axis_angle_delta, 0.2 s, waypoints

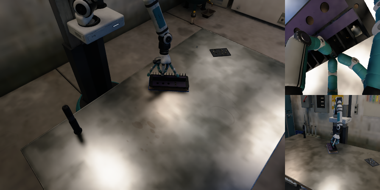R 537 206 57, 20 -25 -95, -60 73 -32, 17, tips 0 -16 133, 96 -32 142, 10 15 133, -10 14 132, -105 -38 135. Base. Camera 1119 -578 973, -46 46 -76, 72 70 -1

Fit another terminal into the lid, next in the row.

position: 0.3 -0.3 0.0; rotation: -0.89 -0.22 0.40 1.3; gripper: 1.6; thumb: 0.0 0.1 -0.1; index: 0.0 0.0 0.0; middle: 0.1 0.0 0.0; ring: 0.1 0.0 0.0; little: -0.1 0.0 0.0
base: 0.0 0.0 0.0
